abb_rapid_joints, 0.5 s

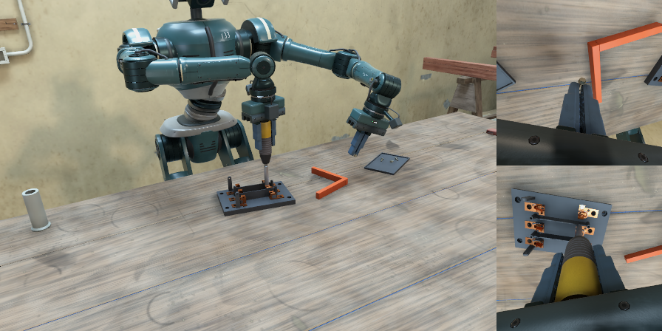R joints 90 10 -91 82 -89 89 -119, 472 13 162, 0 0 -100, -18 98 0, 35. L joints 68 49 -70 71 -82 91 12, 506 291 87, -18 -35 -92, -12 -92 37, 3. Torso joints 356. Base. Camera 1364 -434 529, -84 37 -40, 43 90 -6
T_ROB_R: MoveAbsJ [90.3,10.4,-90.6,81.8,-89.4,89.5,-118.8], vmax, fine, tool0;
T_ROB_R: g_MoveTo 34.6;
T_ROB_L: MoveAbsJ [67.6,48.6,-69.9,71.3,-82.1,90.8,11.6], vmax, fine, tool0;
T_ROB_L: g_MoveTo 2.6;
Set_torso [355.6];
Set_base [0.0,0.0,0.0];

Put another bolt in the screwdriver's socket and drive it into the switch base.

T_ROB_R: MoveAbsJ [89.9,10.4,-90.9,81.7,-89.6,89.0,-118.9], vmax, fine, tool0;
T_ROB_R: g_MoveTo 20.2;
T_ROB_L: MoveAbsJ [65.3,38.4,-65.4,64.0,-74.5,92.5,-23.3], vmax, fine, tool0;
T_ROB_L: g_MoveTo 0.0;
Set_base [0.1,0.0,0.0];
